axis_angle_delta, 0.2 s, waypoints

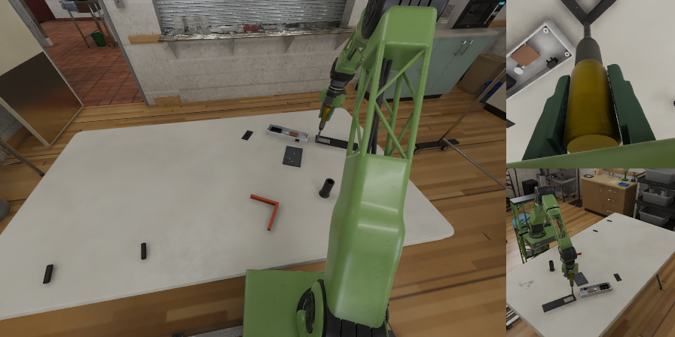R 902 -147 173, -10 10 -99, -65 -76 -1, 35. Base. Head 2 48. Camera 19 197 747, 67 2 -74, 3 -100 0

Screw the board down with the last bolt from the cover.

position: 0.0 0.0 -0.3; rotation: 0.00 0.00 1.00 2.5; gripper: 0.0
